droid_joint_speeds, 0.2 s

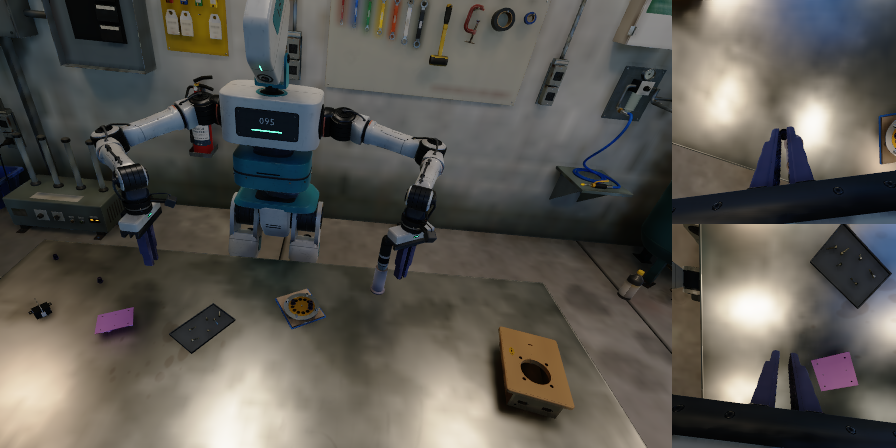R joints 74 45 -73 91 79 -95 133, 506 -256 128, 0 0 -100, 100 1 0, 15. L joints 71 74 -72 92 85 -89 49, 443 465 128, 0 0 -100, 52 -85 0, 10. Torso joints 359. Base. Camera 1305 263 855, -83 -1 -56, -7 99 9

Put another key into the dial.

[0.06, 0.13, 0.04, 0.01, 0.07, -0.06, -0.42, 0.73, 0.00, 0.00, 0.00, 0.00, 0.00, 0.00, 0.00, 1.00, 0.000, 0.000, 0.000, 0.00]
